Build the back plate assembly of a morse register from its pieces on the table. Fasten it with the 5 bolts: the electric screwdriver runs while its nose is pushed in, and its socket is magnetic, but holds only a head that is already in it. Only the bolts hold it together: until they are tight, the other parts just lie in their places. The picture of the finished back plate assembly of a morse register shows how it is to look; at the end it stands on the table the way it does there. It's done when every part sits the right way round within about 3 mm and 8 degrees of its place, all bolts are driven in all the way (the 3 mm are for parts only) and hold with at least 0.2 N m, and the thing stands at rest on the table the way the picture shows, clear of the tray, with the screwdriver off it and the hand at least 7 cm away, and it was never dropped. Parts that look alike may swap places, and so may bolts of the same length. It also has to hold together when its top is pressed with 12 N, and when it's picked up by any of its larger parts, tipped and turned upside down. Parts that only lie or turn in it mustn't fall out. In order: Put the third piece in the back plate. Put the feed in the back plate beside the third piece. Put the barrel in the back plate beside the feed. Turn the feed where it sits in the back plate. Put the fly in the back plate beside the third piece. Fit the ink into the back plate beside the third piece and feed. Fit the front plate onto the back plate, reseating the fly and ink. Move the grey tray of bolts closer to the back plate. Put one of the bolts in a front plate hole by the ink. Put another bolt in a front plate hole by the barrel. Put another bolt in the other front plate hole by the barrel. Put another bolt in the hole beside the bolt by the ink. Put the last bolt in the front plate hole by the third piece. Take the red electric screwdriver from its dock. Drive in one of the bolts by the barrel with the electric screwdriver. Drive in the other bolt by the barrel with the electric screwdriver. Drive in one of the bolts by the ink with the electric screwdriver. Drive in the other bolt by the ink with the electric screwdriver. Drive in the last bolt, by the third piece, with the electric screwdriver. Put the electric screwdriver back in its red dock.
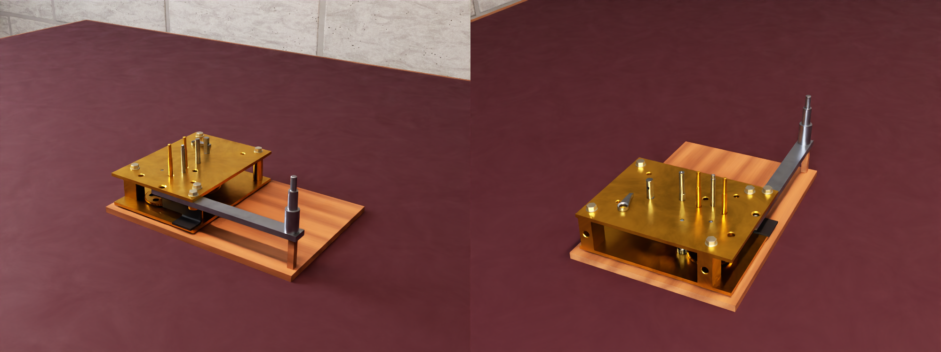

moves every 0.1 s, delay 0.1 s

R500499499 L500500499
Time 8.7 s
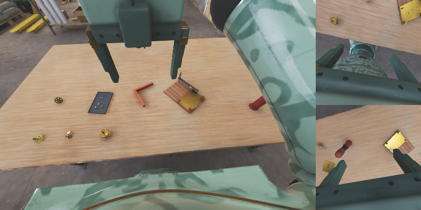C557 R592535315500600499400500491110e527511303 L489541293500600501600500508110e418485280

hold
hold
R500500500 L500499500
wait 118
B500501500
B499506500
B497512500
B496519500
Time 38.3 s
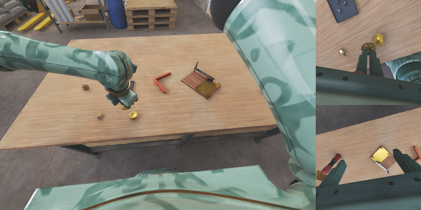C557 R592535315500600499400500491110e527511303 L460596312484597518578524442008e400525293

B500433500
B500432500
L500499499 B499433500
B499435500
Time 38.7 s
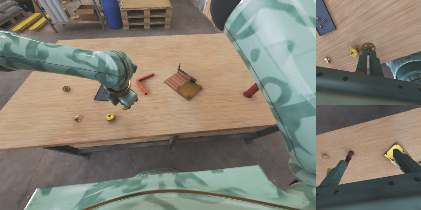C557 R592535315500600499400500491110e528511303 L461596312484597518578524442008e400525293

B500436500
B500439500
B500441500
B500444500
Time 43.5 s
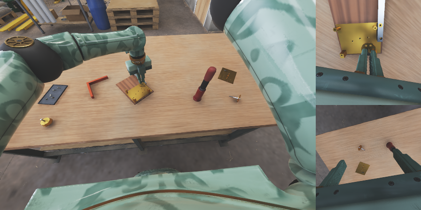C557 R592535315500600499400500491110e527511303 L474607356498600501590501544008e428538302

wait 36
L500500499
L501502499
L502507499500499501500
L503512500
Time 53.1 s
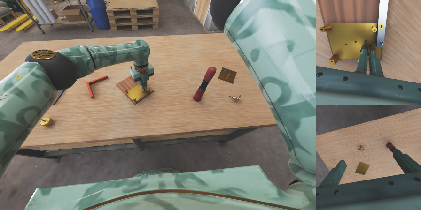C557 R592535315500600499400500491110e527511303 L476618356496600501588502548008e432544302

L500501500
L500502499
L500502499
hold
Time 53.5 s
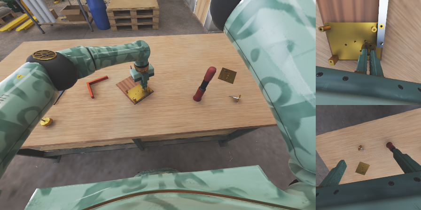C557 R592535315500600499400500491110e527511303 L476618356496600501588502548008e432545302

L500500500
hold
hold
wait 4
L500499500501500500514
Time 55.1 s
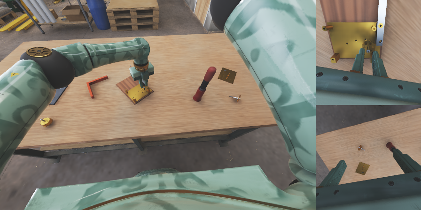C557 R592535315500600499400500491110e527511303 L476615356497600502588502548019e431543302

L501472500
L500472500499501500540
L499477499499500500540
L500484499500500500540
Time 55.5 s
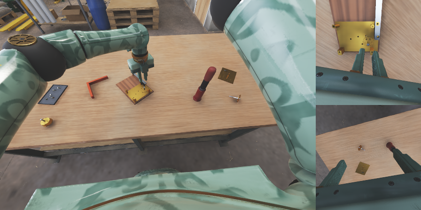C557 R592535315500600499400500491110e527511303 L476603356497600502588502548033e430537302

L500491500500500500521
L500496500
hold
hold
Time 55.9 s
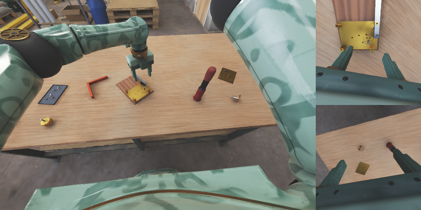C557 R592535315500600499400500491110e527511303 L476600356497600502588502548070e430534302

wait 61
R501498498500501499500
R504497497500503498500
R508494495500505497500
R512492493499506495500
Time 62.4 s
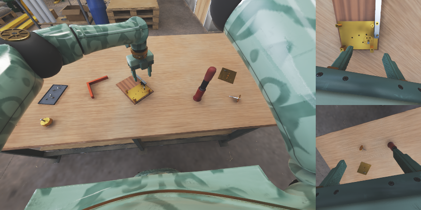C557 R593534315502600499400502494110e528511303 L476600356497600502588502548070e430534302

R514489491499508493500
R516487489499511492500e511508507
R518484486499513490500
R519481484498515488500
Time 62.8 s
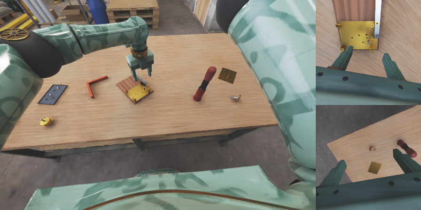C557 R599529310512599497401512508110e531513305 L476600356497600502588502548070e430534302

R519477481498517486500e516512508
R518474479498518484500
R516472478497520482500
R512470478497521480500e521518509
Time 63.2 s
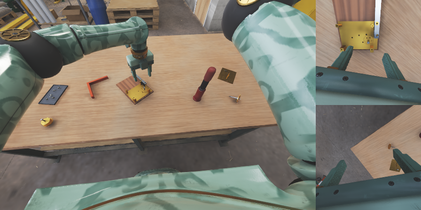C557 R607519303531594489411533531110e537518309 L476600357497600502588502548070e430534303

R507467479497521478500
R502465480497522476500e524522507
R496463481496523473500
R489464484496523471500
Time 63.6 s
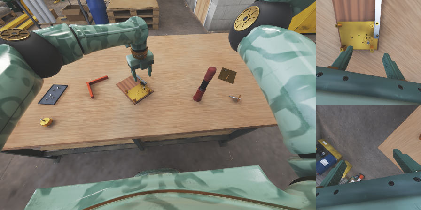C557 R609505294554579471441561554110e546526312 L476600356497600502588502548070e430535302

R481466489496522469500e526527504
R473468495495521466500
R466473501494519464500e529529500
R460480507494518462500
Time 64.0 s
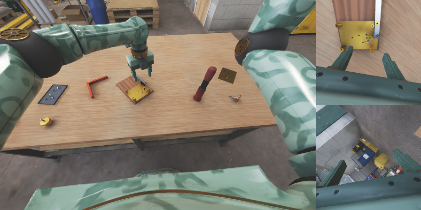C557 R599490290571545447494580560110e557536313 L476600356497600502588502548070e429534302

R454488513494517460500e530530494
R450498516495517458500
R444511512499520451500
R439525502509527441500e544524485
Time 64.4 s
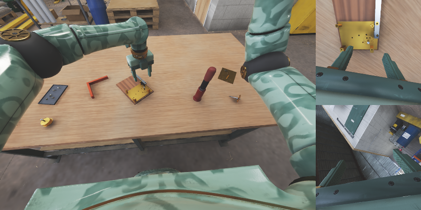C557 R579487296568496427556568548110e569549311 L476600356497600502588502548070e430534302

R442534490519530437500
R452538483525530439500
R458541484526529441500
R464543491525529443500
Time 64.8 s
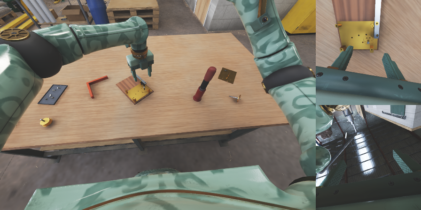C557 R556502293516480403597484520110e587555305 L476600356497600502588502548070e429534302

R470546501522530445500e527491487
R476548510520531446500
R482549518517533448500e523486488
R490550525516535449500
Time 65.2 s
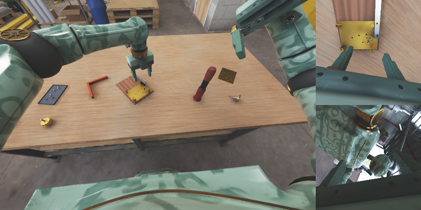C557 R544522295470516406551419470110e599551299 L476600356497600502588502548070e429534302

R499550532516535451500
R509547538517536454500
R519542542517536457500
R530535545518535460500
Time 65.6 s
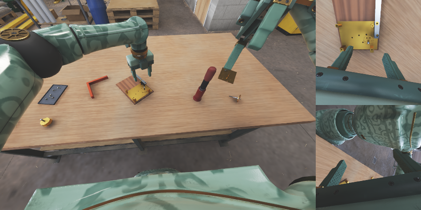C557 R545543310456563436467422447110e608543294 L476600356497600502588502548070e430534302

R538527544518533464500e514473486
R543519541518530469500
R543511535517526474500e511480486
R542506529515523478500
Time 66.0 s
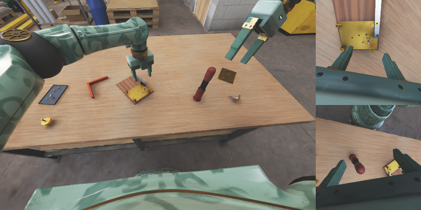C557 R562555328474592472415464462110e613533289 L476601357497600502588502548070e430535303

R539502524513519482500
R534500518511516486500e507490490
R528498514509513489500
R521497509507509491500
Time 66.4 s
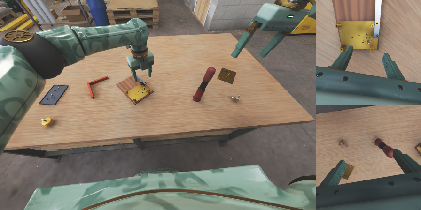C557 R578557338493600494402492484110e617529284 L476602357497600502588502548070e430535302

R513498506504505494500
R506498503502502497500
R502499500501501499500
hold
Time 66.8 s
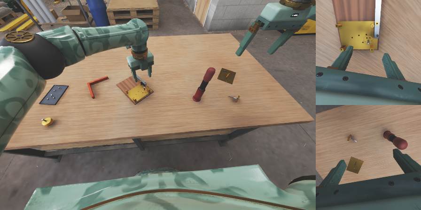C557 R583556340500600499400500491110e618527283 L476602357497600502588502548070e430535302

hold
hold
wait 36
R501501500500499500460
R504506500500497500460
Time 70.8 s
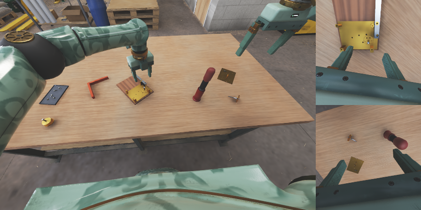C557 R583556340500600499400500491110e618528283 L476602357497600502588502548070e430535303

R509515499500493500467
R516526499500488500500
R522535499500484500500
R527542498501481500500
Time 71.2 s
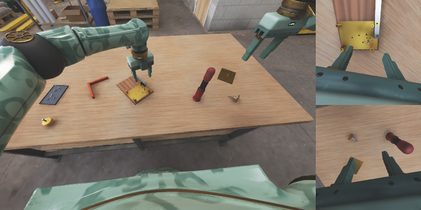C557 R587563340500600499402500481062e620531280 L476602357497600502588502548070e430535303

R530545497501479500500
R531546496500478500500
R530546497500479500500
R528546498501481500500
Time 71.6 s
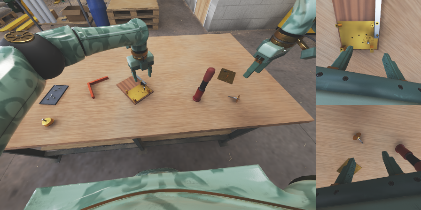C557 R599582340500600499412500453062e625538273 L476602357497600502588502548070e430535303

R525544499501483500500
R519538499500487500500
R512531499500491500500
R505520499
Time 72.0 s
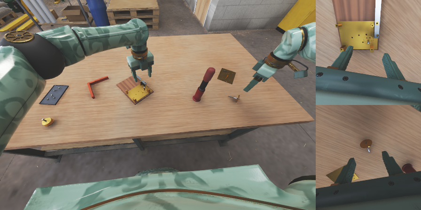C557 R609601339500600499427499432062e627542269 L476602357497600502588502548070e430535303

R502511499501499500500
hold
R500501499
hold
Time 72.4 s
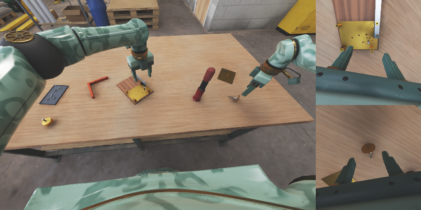C557 R611607339500600500429500429062e627544268 L476602357497600502588502548070e430535303

hold
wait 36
R500501499
R500507499
R500514499
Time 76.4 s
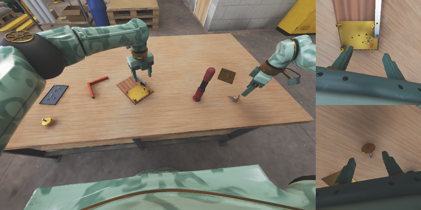C557 R611607339500600500429500429062e627544268 L476602357497600502588502548070e430535303

R500522499500501499500
R500526500
R500526500
R500523499
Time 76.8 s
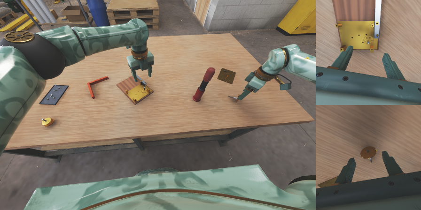C557 R611616339501600500428500430062e626547269 L476602357497600502588502548070e430535303

R500518499
R499513499
R499507500
R500503500
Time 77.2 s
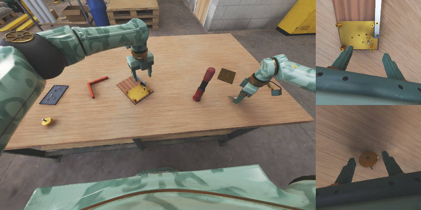C557 R611624339501600500429500430062e625550270 L476602357497600502588502548070e430535303

hold
R500500499
R500499499500500500460
R500499499500500500460
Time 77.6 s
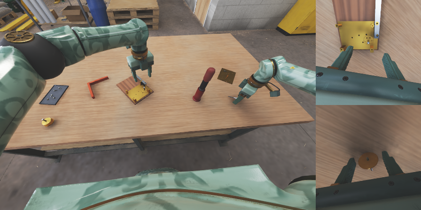C557 R611625339501600500428500430062e625551270 L476602357497600502588502548070e430535303

R500499500500500500460
R500500500500500500490
R500499500500500500490
R500499499500500500490
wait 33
L500499499500500500460
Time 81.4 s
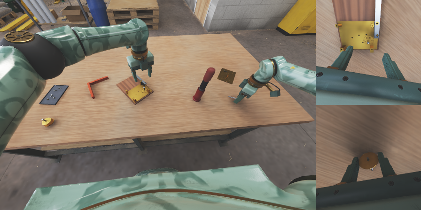C557 R611625339501600499428500430043e625550270 L476602357497600502588502548070e430535303

R500495500 L500498497501500498460
R500489500 L499497495501500495460
R499478499 L497494490502499491500
R499468498 L495490485503498486500
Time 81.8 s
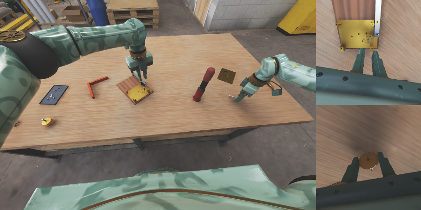C557 R611622339501600500428500430043e625550270 L476601356501600503588497548018e427535302

R499459498 L494486481504498481500
R500455499 L494484478504498477500
R499454499 L495483477504498476500
R499454499 L494483476504498476500
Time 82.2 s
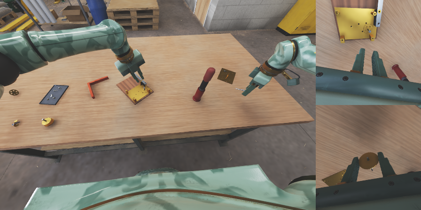C557 R611605339501600500428500430043e627545268 L474595348529595509581470550018e406535297

R496457498500499501500e501485500 L494483476504499476500
R490460497500498502500 L493482476504499475500
R479470493501495504500 L493481476504499475500
R468480490502492507500 L493481476504499475500
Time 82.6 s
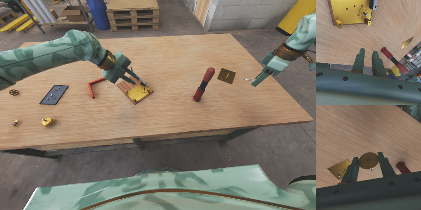C557 R608588338499600500430499429043e628539267 L471588338559579516565441548018e385542284

R457490486503489509500 L493481477503499475500
R449497484504487510500 L493481478503499476500
R444499483504486511500 L498485481503499479500
R443499482505486512500 L504491486502499483500
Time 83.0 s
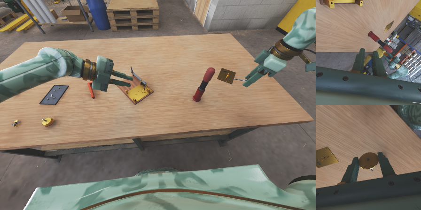C557 R589584332486599504443496418043e629539265 L468580329582553521540420546018e372551268

R445499482506486512500 L511498493501500489500
R446499482506486512500 L516503498501500494500
R445499484507487512500 L515504500501500497500
R443499487507487512500e496504509 L511504501
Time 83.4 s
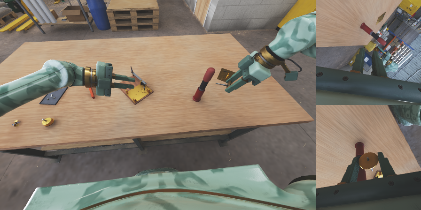C557 R566584325470595508462496408043e629540265 L473580326588541522528415544018e371556264

R441499492508487512500 L506502501
R441499499509487511500
R441499504509487511500
R442498508510488511500
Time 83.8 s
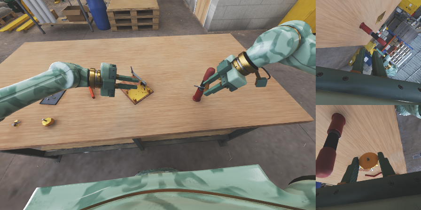C557 R541583323454588511481502402043e625543271 L475581327589540523527415544018e373558266

R442498510511488511500
R442498510511489511500e476515529
R442498510511489511500
R443498510512490511500
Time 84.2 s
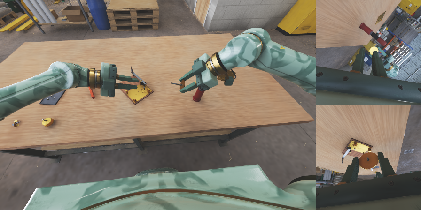C557 R517582327439578514496515401043e616550284 L475580327589540523528415544018e373557266

R447501510512491510500
R452504508511492509500
R463509506508494507500
R476514504506497504500
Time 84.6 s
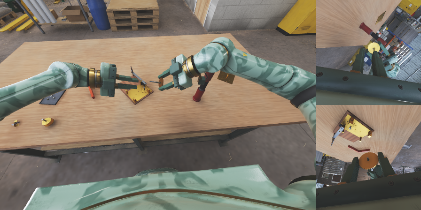C557 R496583330428567517507531405043e604557294 L475580327589540523528415544018e373557266

R488515502503498503500
R496512501
R499507500
hold
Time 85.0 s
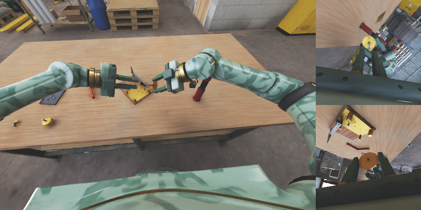C557 R491589331425564517508534406043e599563295 L475580327589540523528415544018e373557266

hold
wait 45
L502500500
L504501500
L508503501
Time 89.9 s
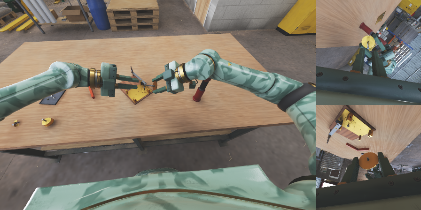C557 R491589331425564517508534406043e599563295 L476581327589540523527415544018e373558266

L511505502499500499500
L514506503
L515506503e509501511
L514505502
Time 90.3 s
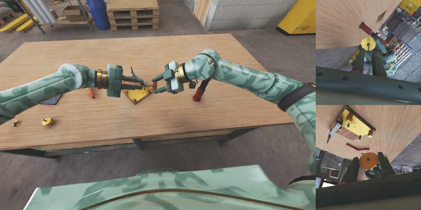C557 R491589331425564517508534406043e599563295 L481583328589540522527415545018e375559269

L511504501
R500500499 L507504501
L504502501
L502500500
